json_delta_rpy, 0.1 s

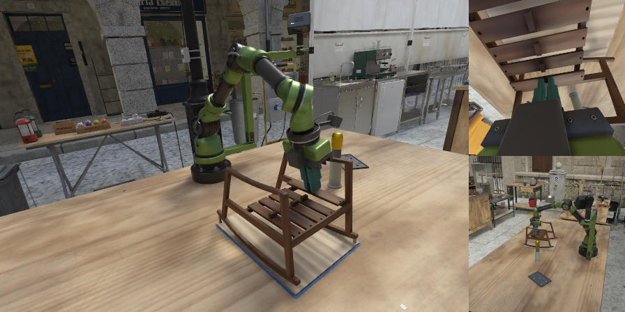R 494 69 134, -3 25 -97, -99 -12 0, 7. Camera 871 -317 416, -84 41 -35, 47 88 -9

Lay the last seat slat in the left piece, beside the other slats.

{"arm": {"position": {"x": 0.0, "y": 0.0, "z": -1.0}, "grip": 0.00}}
